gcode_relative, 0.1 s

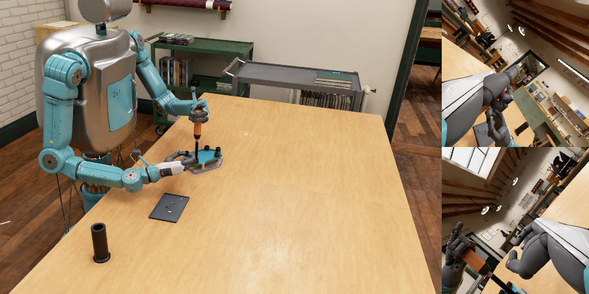R 471 -139 138, 29 94 19, 95 -31 9, 4, tips 17 33 107, 18 61 108, 6 44 74. L 441 -93 252, -43 -90 12, -90 42 -4, 0, tips 66 -94 79, 22 -36 64, 5 -34 61. Base. Camera 862 -1297 783, -21 87 -45, 97 25 4

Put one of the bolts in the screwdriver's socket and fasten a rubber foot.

T1 G91 G1 X0.0 Y0.0 Z0.0 A0.0 B0.0 C0.0 S4.4
T2 G91 G1 X0.2 Y0.0 Z-2.6
